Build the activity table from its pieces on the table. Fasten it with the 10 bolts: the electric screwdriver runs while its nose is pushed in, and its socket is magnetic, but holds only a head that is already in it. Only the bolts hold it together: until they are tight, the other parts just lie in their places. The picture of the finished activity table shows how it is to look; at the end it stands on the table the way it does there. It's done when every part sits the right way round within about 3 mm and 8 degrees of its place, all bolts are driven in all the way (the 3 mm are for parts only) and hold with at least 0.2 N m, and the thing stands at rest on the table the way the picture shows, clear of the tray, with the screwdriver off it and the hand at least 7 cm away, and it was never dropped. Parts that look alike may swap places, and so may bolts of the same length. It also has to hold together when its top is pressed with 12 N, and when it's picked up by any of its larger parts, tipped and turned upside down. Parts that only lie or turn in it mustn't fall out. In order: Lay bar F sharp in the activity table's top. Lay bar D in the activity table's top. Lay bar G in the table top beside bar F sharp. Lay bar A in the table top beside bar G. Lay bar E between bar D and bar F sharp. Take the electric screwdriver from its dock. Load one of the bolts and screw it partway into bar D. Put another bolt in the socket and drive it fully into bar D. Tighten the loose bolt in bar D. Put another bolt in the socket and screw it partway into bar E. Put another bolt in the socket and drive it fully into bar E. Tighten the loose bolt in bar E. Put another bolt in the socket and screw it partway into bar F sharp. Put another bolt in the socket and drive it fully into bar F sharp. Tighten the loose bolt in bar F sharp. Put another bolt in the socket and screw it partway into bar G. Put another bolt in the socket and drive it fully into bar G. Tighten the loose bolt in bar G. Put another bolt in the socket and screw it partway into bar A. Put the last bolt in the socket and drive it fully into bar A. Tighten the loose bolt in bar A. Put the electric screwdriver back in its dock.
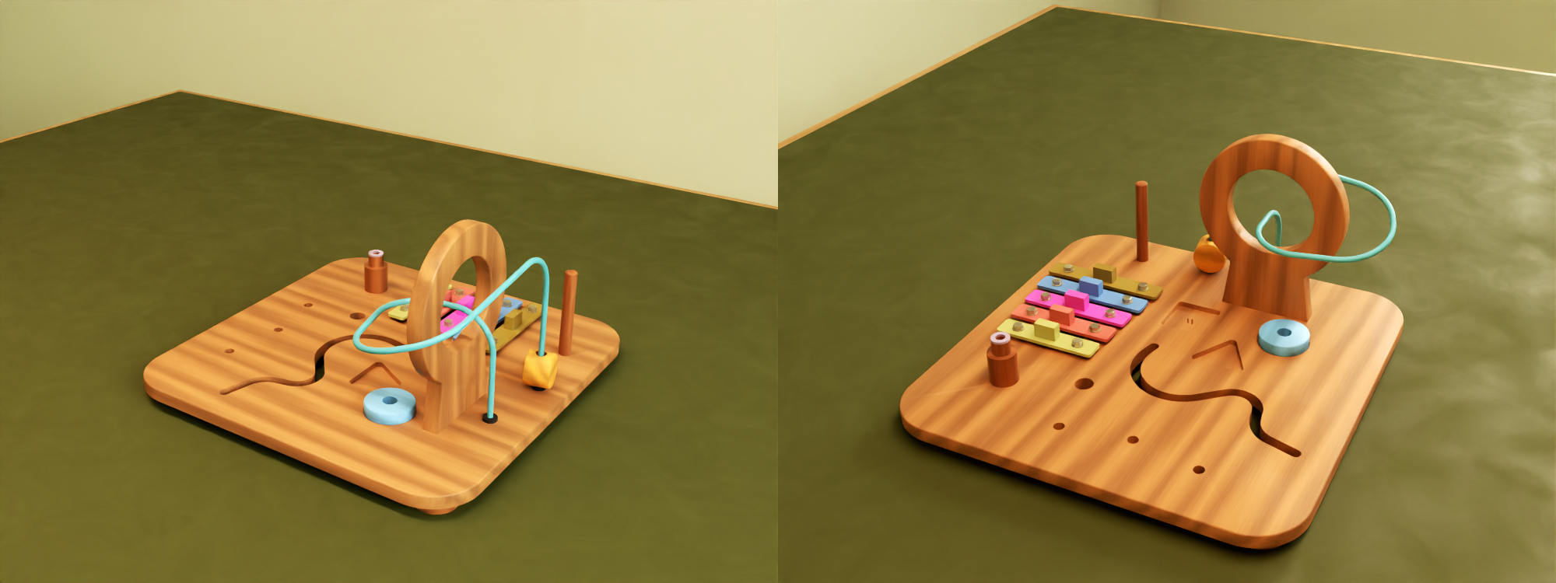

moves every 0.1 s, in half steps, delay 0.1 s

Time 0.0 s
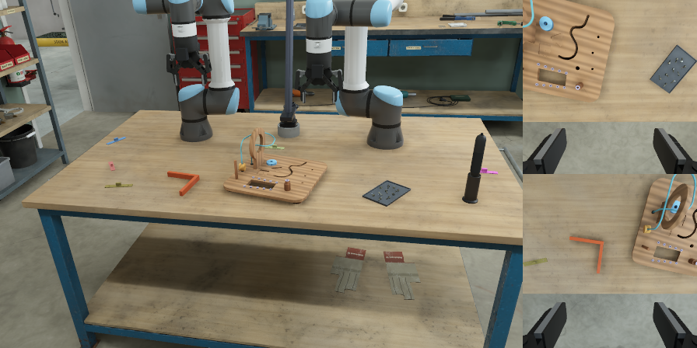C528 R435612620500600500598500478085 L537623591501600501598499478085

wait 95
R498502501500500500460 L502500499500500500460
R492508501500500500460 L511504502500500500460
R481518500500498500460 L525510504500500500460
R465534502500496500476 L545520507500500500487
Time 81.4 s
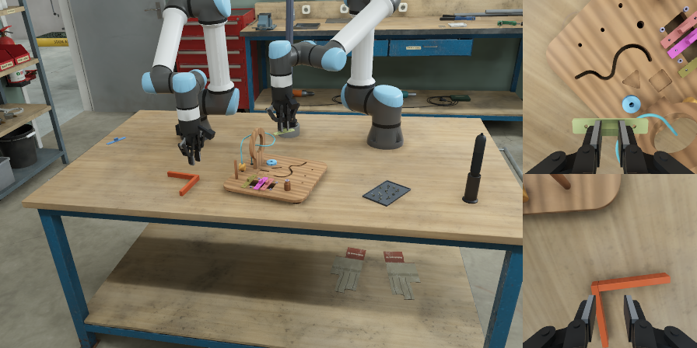C528 R428680622501600500451500413030 L511664642503600499410502456017

R421508571501504502500 L479544408498460501500
R422506573501504502500 L476554411497460499500
R424504572503506501500 L475558413496460499500
R423506570503506501500 L473558420496462499500
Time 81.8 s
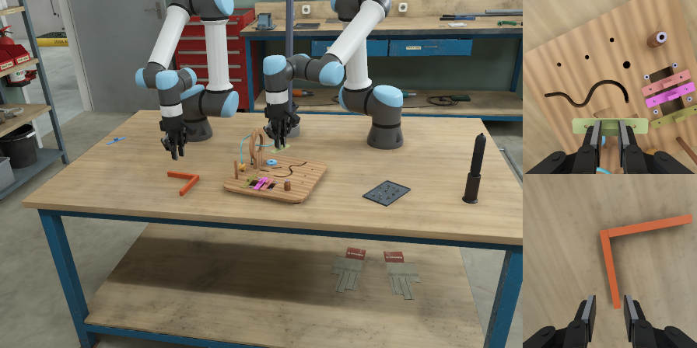C528 R411682638501600499448500415030 L507672621504600499427503431017

R423506570 L473552427496464501500
R421506571501504504500 L477546436498468501500
R423504570501506504500 L481538447498476501500
R425504570503506501500 L484528461498482501500
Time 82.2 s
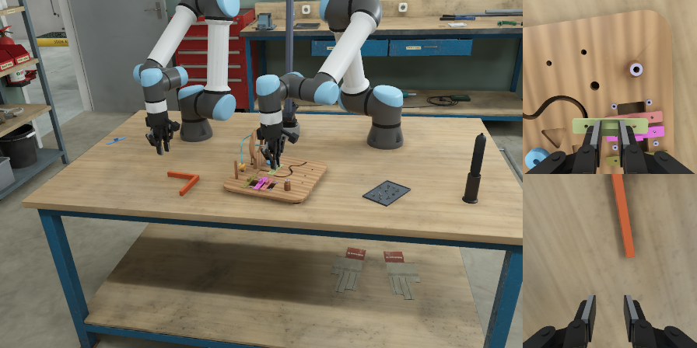C528 R394683654500600499445500417030 L501684605505600499448502414017

R425504570503506501500 L489518476498488501500
R423504570 L493508488498494501500
R421504571503504501500
R420502572503506501500 L500500500
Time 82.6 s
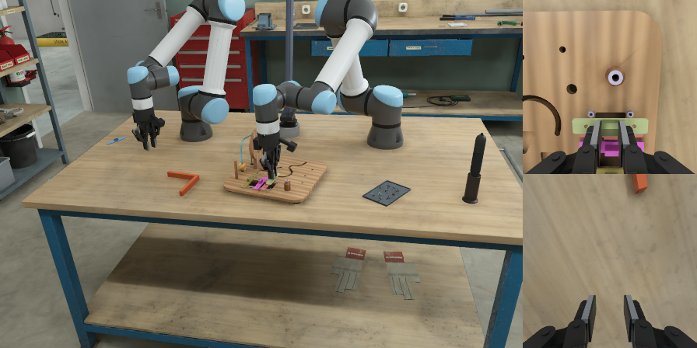C528 R378684669500600499442500419030 L499688599505600499457501410017

R420502572503506501500
R422504573501504502500
R422506573501504502500
R422506573503506503500
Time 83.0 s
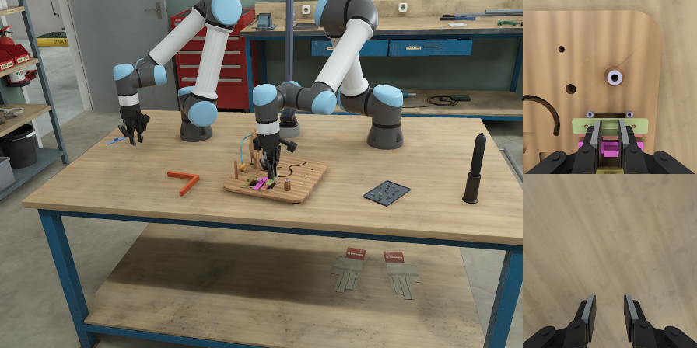C528 R361685685501600499439500421030 L499688599505600498457501410017

R422506573503506501500
R425504574503504501500
R425506576503504501500
R429506579501504502500
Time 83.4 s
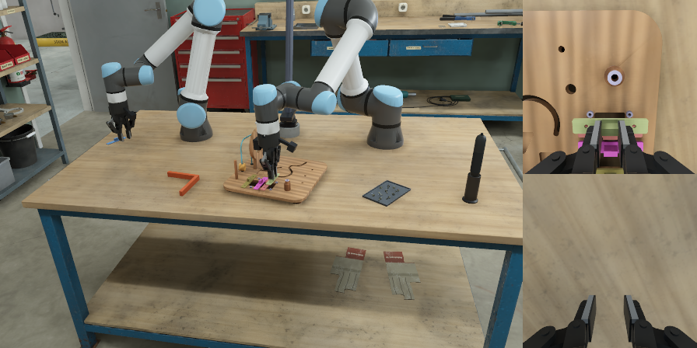C528 R345686701501600500436500423030 L499688599505600498457501410017

R435506585501504502500
R442504587
R447504587503502501500
R456504580503502501500
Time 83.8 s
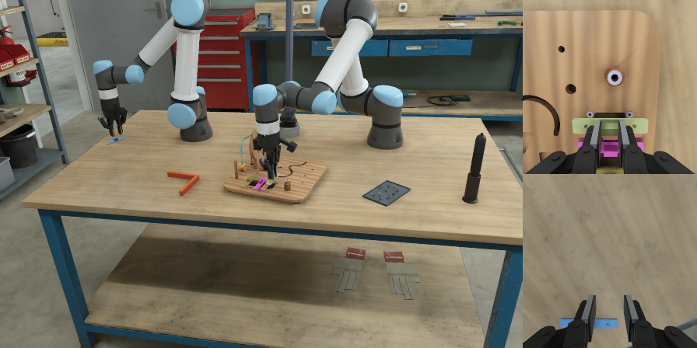C528 R329688721500600499434500425030 L499688599505600498457501410017

R469502568
R480502550
R488502532
R493500517
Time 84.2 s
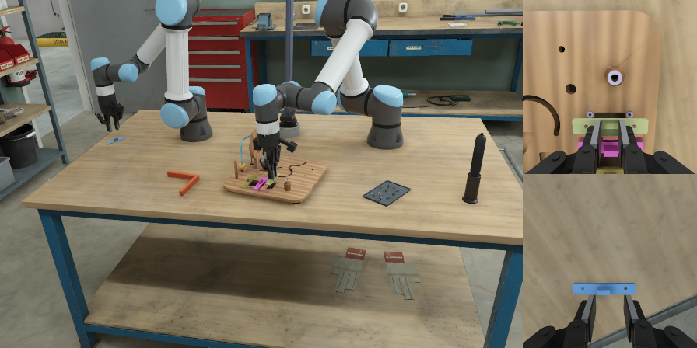C528 R324688733500600500433500425030 L499688599505600498457501410017

hold
hold
R500500500
hold
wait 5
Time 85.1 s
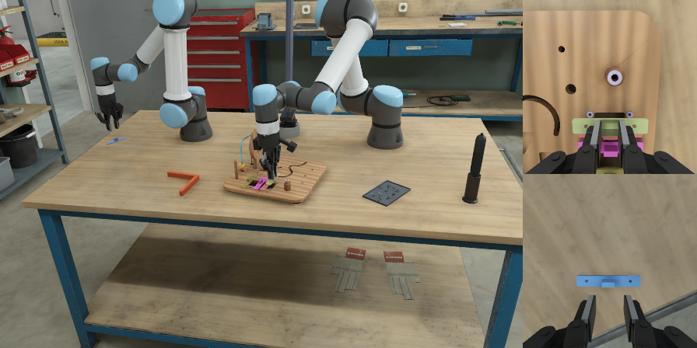C528 R323688736500600500433500425030 L499688599505600498457501410017

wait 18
R500508500 L500506500
R500518500 L500512500
R503530501500502500500 L500516500497500499500
R503538501 L502516499
R501534502 L503516501
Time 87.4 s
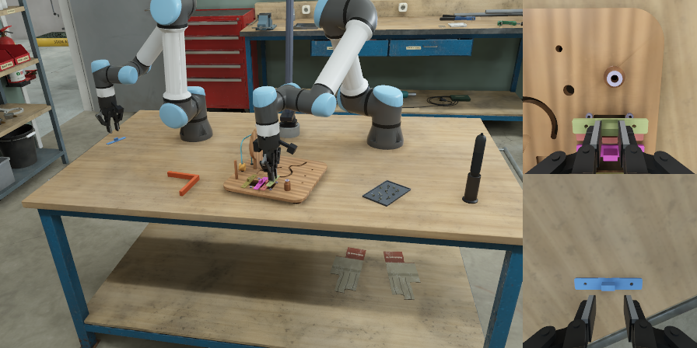C528 R323693736500600500433500426030 L499691599506600498457500410017

R500524500 L500512500
R500518500 L500508500
R500518500 L500506500
R500514500 L500506500
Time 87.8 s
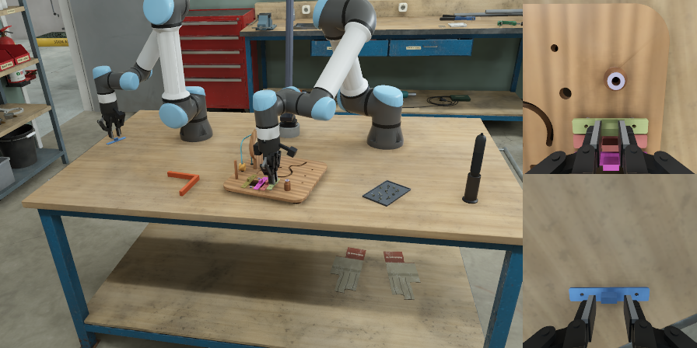C528 R323698736500600500433500426030 L499693599506600497457500410017

R500514500 L500506500
hold
R501504502
hold
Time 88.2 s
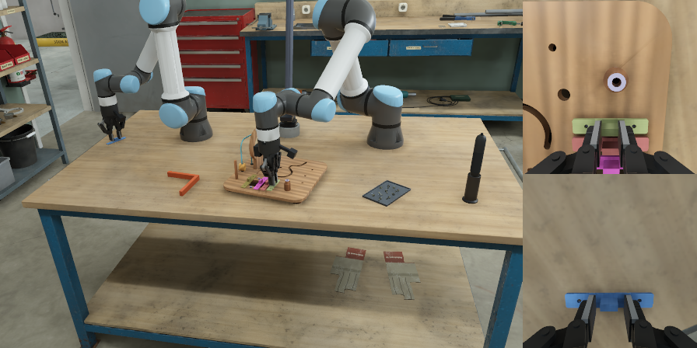C528 R323701736500600500433500426030 L499694599506600497457500410017

R500500500500500500481
hold
hold
hold
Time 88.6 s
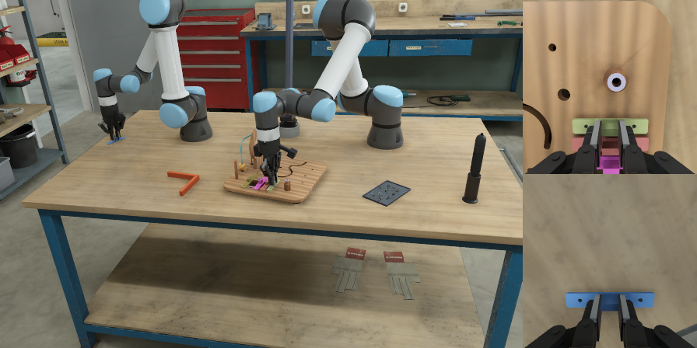C528 R323701736500600501433500426017 L499694599506600497457500410017

R500500500500500500493
hold
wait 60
L500502500500500500515
R500490500 L500502500500500500513
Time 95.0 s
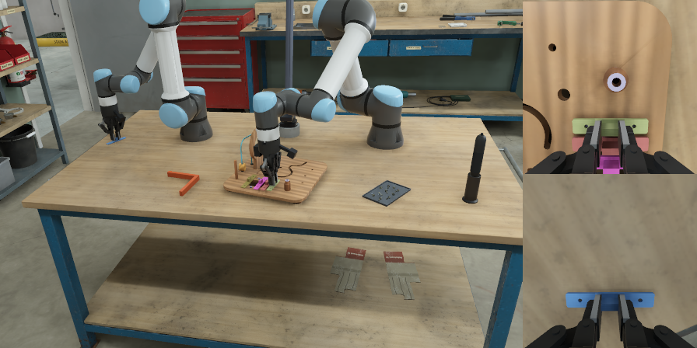C528 R323701736500600500433500426017 L499694599506600497457500410017

R500478500 L500500500
R504464492 L500490500
R511458483500498500500 L500478500500500500526
R524464461500496500500 L506464498500496500500
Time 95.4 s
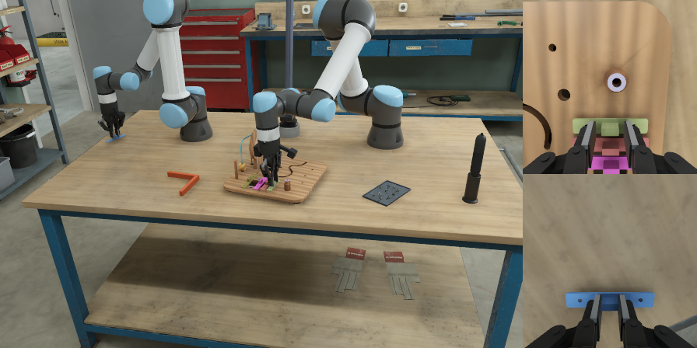C528 R324697735500600500433500426017 L499694599506600497457500410030

R538476440500494500500 L515454495499490503500
R547486425500494500500 L536452489494480506500
R553490417500494500500 L560456483493468511500
R556492414499494498500 L577458478493456515500
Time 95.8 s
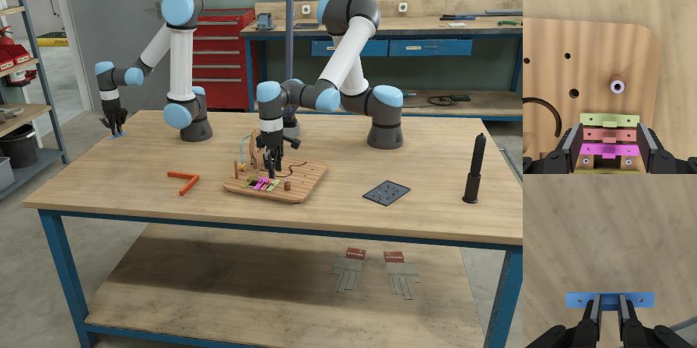C528 R331691724499600501435500424017 L503685598504600495464497407056

R559492415499494498500 L585458478492452518500
R559494417497494499500 L590460478492450520500
R561494416498494501500 L592462479495448521500
R564492417498494501500 L596464482496446523500
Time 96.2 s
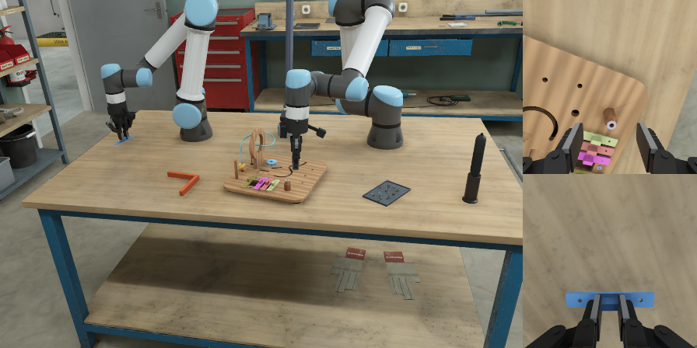C528 R345689703499600501439501421017 L523675593492599488505488401056

R566492419497494499500 L595466485496448523500
R567494420 L595468485498448524500
R567496420499496498500 L595470487501448525500
R570496422499496498500 L596472489502446529500
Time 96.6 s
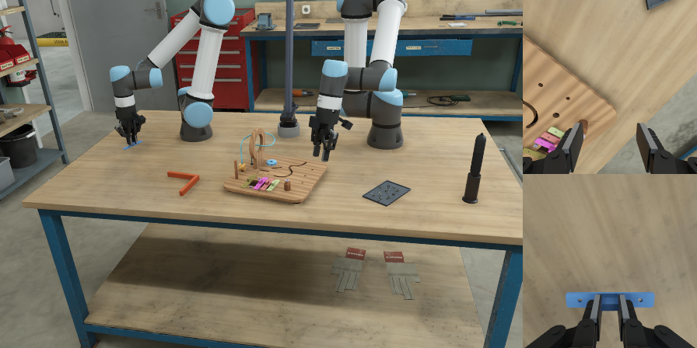C528 R360687685499600501442500418017 L544667589480596480546491411056

R572496423497496499500 L597472492503446531500
R573494425497496499500 L600474494505448530500
R573496427497496499500 L598476494507450531500
R576498428497496499500 L600476494510450533500
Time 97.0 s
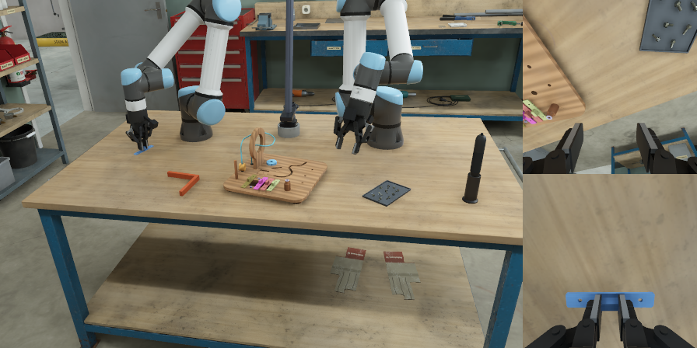C528 R373687671499600501444500417017 L563662588469591472574505433056

R576498428497496499500 L600476494510452535500
R574498429499496498500 L598476494510452535500
R573496427499496498500 L599476496513452536500
R573498427 L598476494515454537500
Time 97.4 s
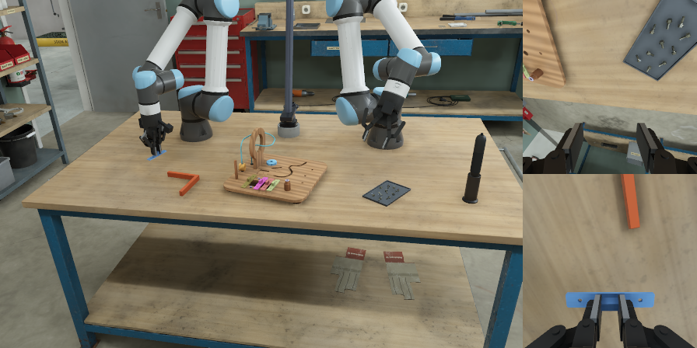C528 R390686655498600501447500415017 L584657586457583464589531466056

R574500429497496499500 L596478495516456539500
R574500429 L596478495519458540500
R575498426499496498500 L599476496519460542500
R575498426499496498500 L600476496519462542500
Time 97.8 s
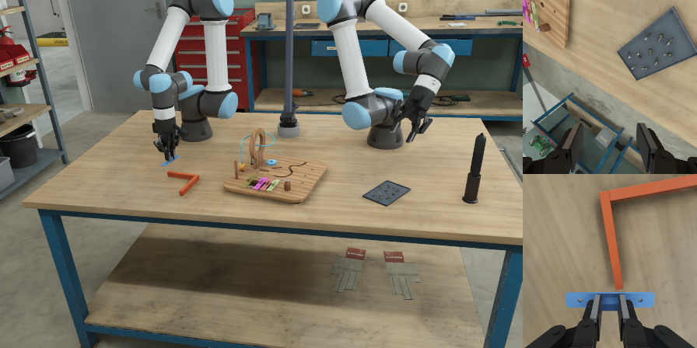C528 R408685638498600501449500414017 L608651585446572457579562505056

R575498426499496498500 L599476496522464543500
R573498427497496499500 L598478494525466544500
R575498426 L600478494525466544500
R573498427499496498500 L598478494525468546500
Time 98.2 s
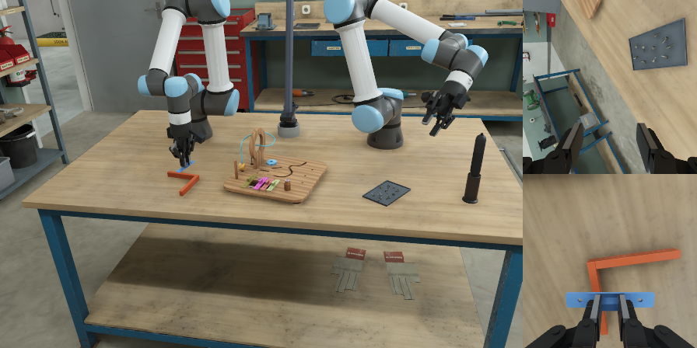C528 R422685624498600501452500412017 L627646585438562451553578532056

R572498429499496498500 L596478495525470546500
R577498430 L596484495528472549500
R580498433497496499500 L592490495530474553500
R586500443 L583504493530474555500
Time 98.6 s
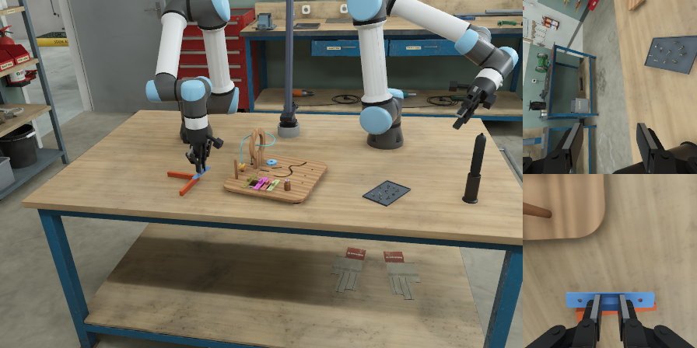C528 R439684609498600501454500411017 L648641584432549446514581557056

R591502452499496498500 L571516491532476554500
R597506469 L558532490532480554500
R602508487499498498500 L547546489532482554500
R596510508497498499500 L534560488533484556500
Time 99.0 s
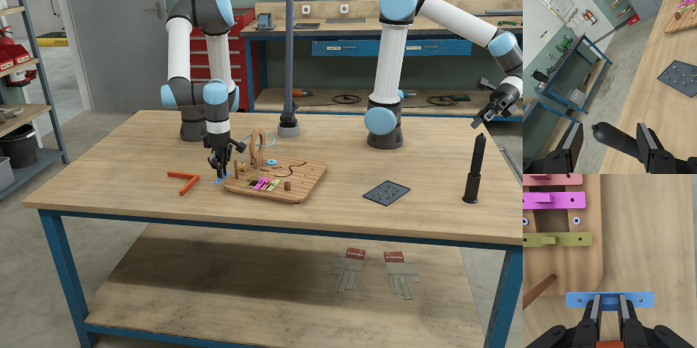C528 R458685599498600502456501410017 L664643582425534443472562573056

R587512524 L521570488534486554500
R571512532 L511574490530488549500
R554508532 L503570490526490544500
R535506526 L499562492523494534500
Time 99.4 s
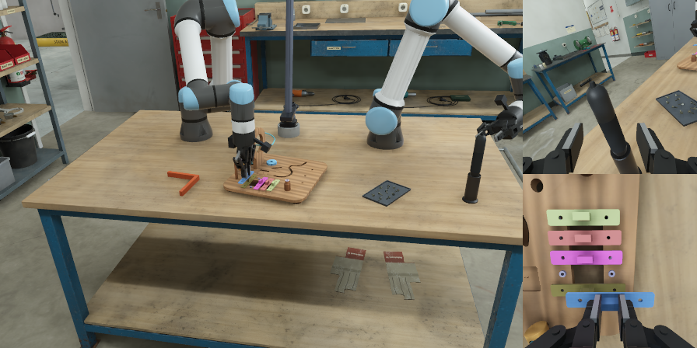C528 R477687603498600500457500410017 L670658580421518441446526580056

R521504518 L498550494518496527500
R510502509 L499534496513498519500
L499520498506498511500
L499508498
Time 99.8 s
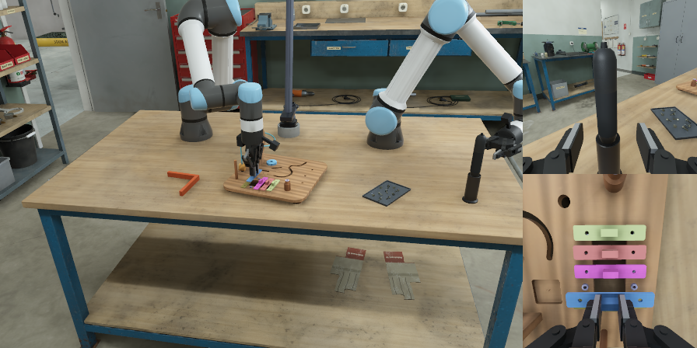C528 R483688607499600500457500410017 L669669578420509440440501580056

L500502500503500501500
hold
L500500500500500500500
hold
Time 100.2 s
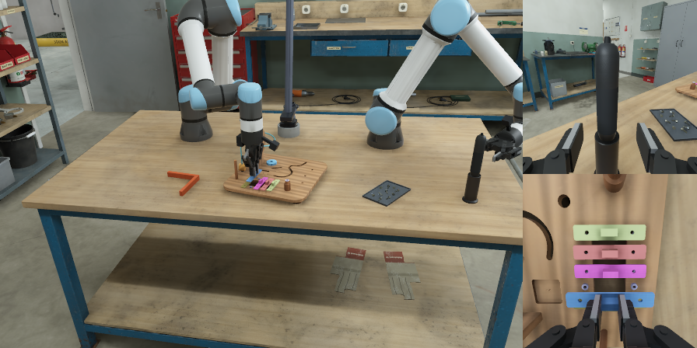C528 R483688607499600500457500410017 L669670578420508440440499580056

hold
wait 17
R500506500 L496500495
R502514499503500501500 L490502489
R502518499 L483504483
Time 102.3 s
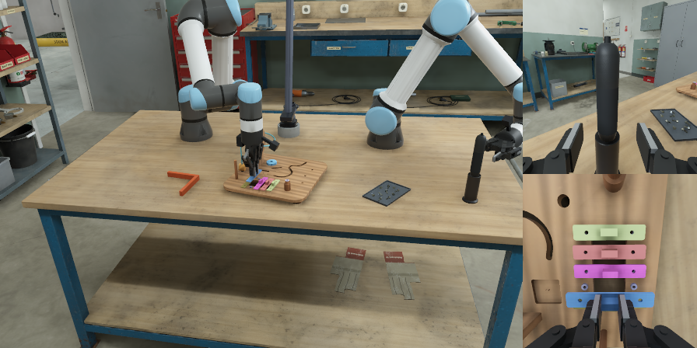C528 R483688607499600500457500410017 L669670578420508440440499580056

R500516500 L477504478
R500516500 L474504475
R500514500501500502500 L473504478
R501510502 L474502480
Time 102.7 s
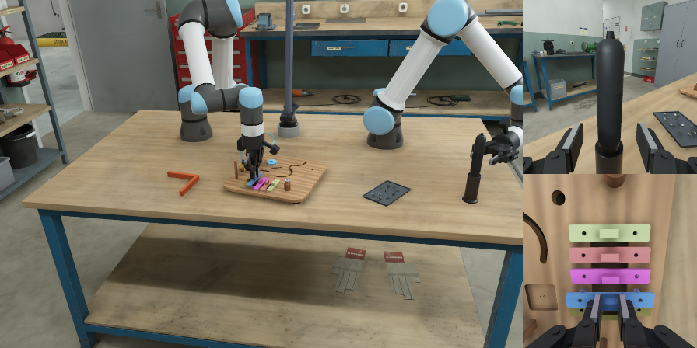C528 R483693607498600502457501410017 L664671573420508440440499580056

R500506500500500500500 L476502481
R500506500 L479502484
R500506500 L485502488
L491500493
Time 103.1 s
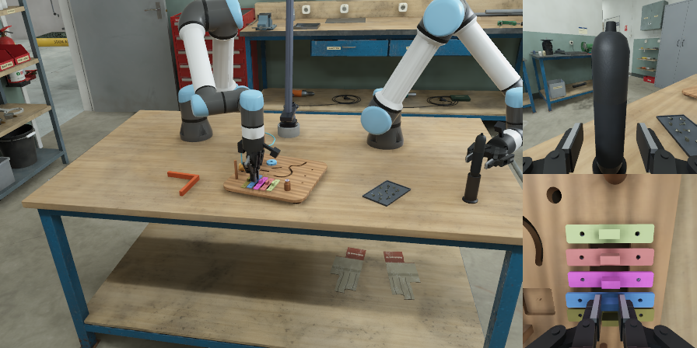C528 R483694607498600502457501410017 L659671569420508440440499580056

R500502500 L492500496
L495500498
hold
hold
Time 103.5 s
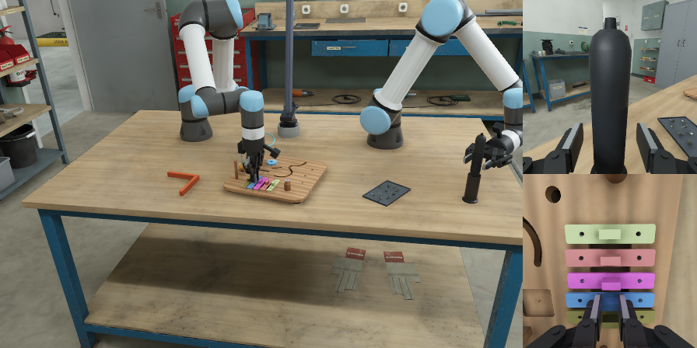C528 R483695607498600502457501410017 L657671568420508440440499580056

L500500500500500500460
L500500500500500500460
L500500500500500500460
L500500500500500500470
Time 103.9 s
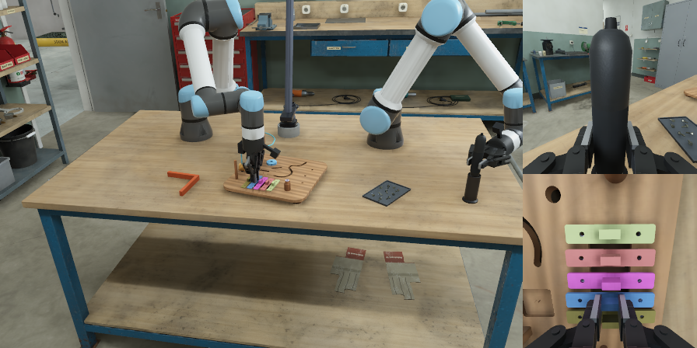C528 R483695607498600502457501410017 L657671568420508440440499580030

hold
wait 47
R500500500500500500515
R500500500500500500513 L500492500
L497480499
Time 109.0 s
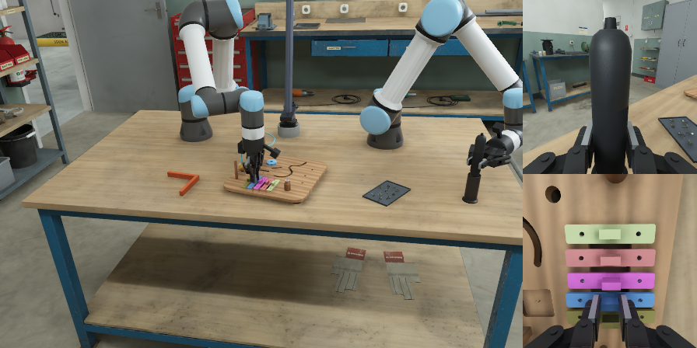C528 R483695607498600502457501410033 L657671568420508440440499580030

R500492500 L499458498
R500480500500500500527 L502440499
R504464499500494500500 L503432501
R509452501502486499500 L500430500
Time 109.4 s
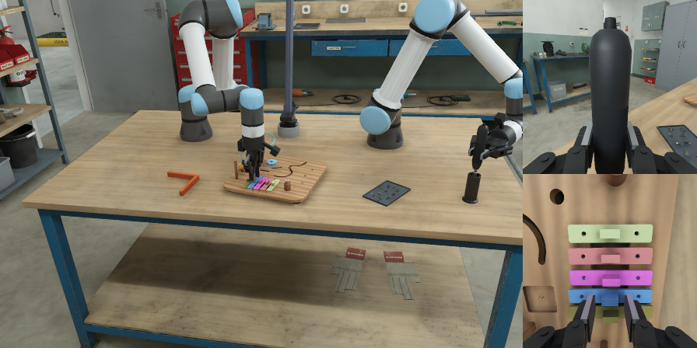C528 R483692607498600502457500410044 L658661568421509440440499580030

R522450501502470499500 L500430500
R535454502501452497500 L498434501
R546458503501440497500 L491450505499504498500
R548458504502436499500 L480470509501508496500
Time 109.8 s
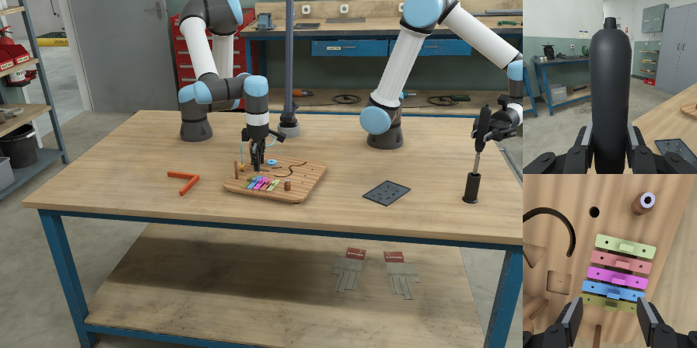C528 R489681607498600502484502401057 L657647568420509440440499580030

R548458504502434499500 L461490514504514492500
R548458504501434497500 L444504520506520487500
R548458504501436497500 L427516528507526485500
R550456503499434498500 L413520536507532485500
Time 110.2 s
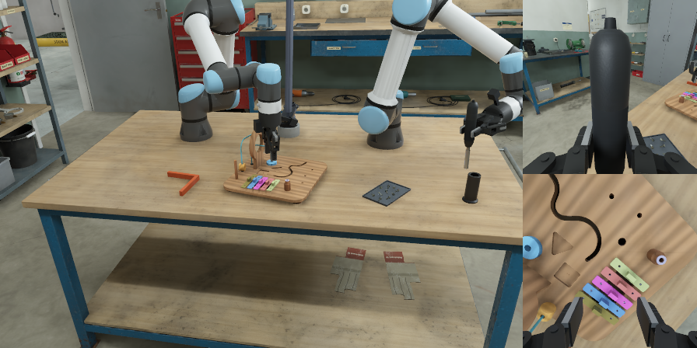C528 R501671608498600502539502408057 L645646573414518453452501588030

R550458503499434498500 L405520538506536487500
R547458502501436497500 L405518538507538489500
R550458503501434497500 L405520538505540492500
R550458503502434499500 L405520538505540496500
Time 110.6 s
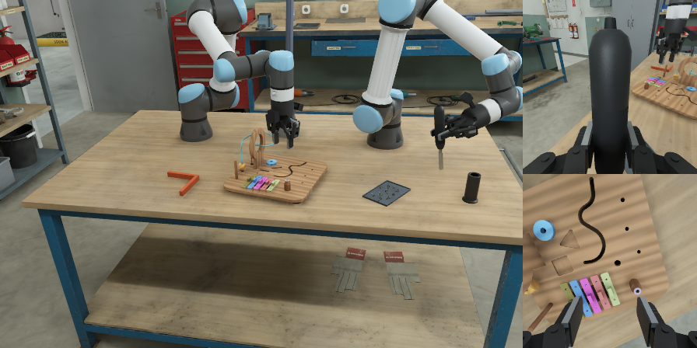C528 R510662608499600501574501433057 L627650580407526476475500597030

R548458504500436500500 L408520540503540501500
R547456502499434498500 L407518538504540505500
R550456503501434497500 L405518538503540508500
R547458502502436499500 L407518538502538512500
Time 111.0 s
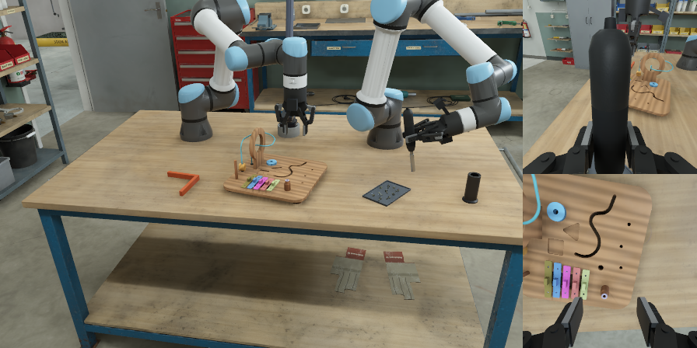C528 R523652609499600500599501484057 L604655590404525509509498600030

R547458502500436500500 L409518537504536516500
R547456502499434498500 L409518537504534518500
R548458504501434497500 L414514533502526516500
R548458504502434499500 L424508530501518515500
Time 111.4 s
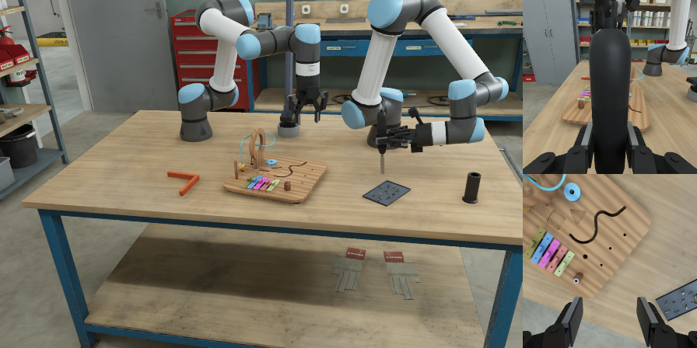C528 R532643610499600500596501527057 L587659597406514531531498595030

R548456504500434500500 L429504528502512510500
R548458504499436498500 L430502525502506506500
R546458503499438498500 L430502525
R544464503500440500500 L430500525
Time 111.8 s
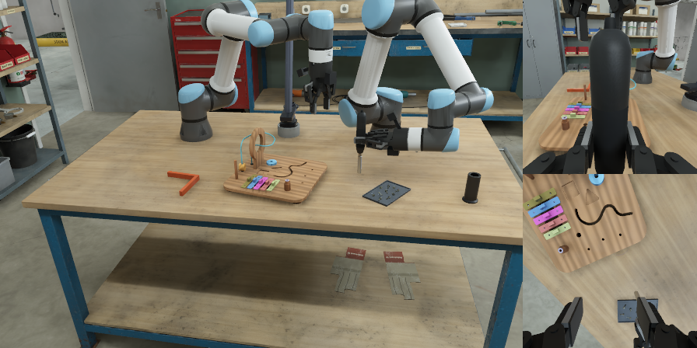C528 R542634610500600499572501569057 L571660603408508539539499592030

R537468502500450500500 L430498525
R528476501502462499500 L432498524
R522482501502472499500 L438498522
R513488502500482500500 L444498520
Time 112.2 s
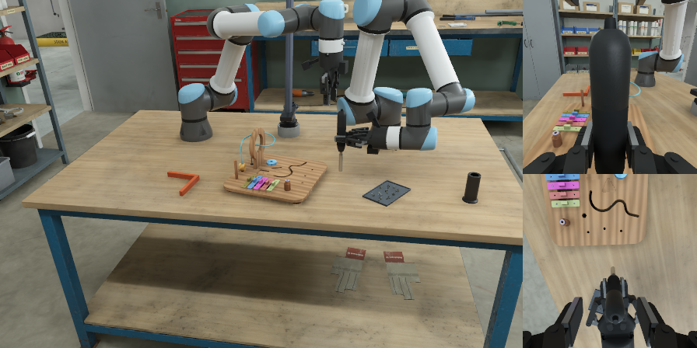C528 R550628611500600500544500590057 L556660609408508539539499592030

R506494500 L459498515
L476498509
L490498502
hold
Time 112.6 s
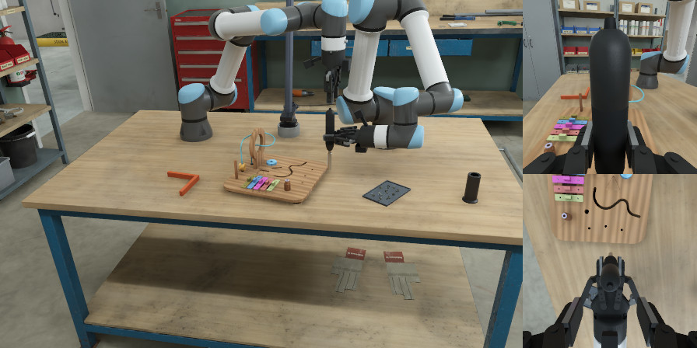C528 R551626611500600500539501592057 L548660612408509539539499592030

hold
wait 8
R500506500
R500516500
R498530501
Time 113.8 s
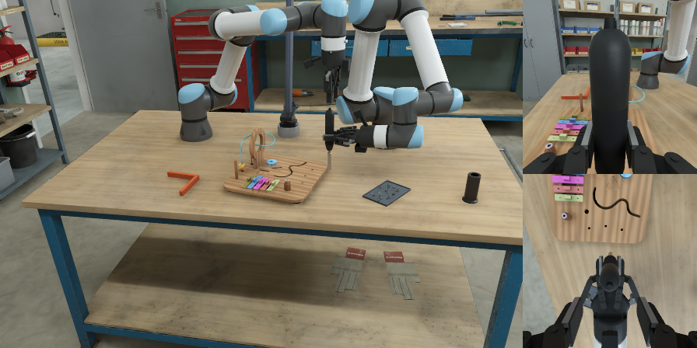C528 R551627611500600499539501592057 L548660612408509538539499592030

R496542501 L498498501
R498544501
R498540501
R498536501
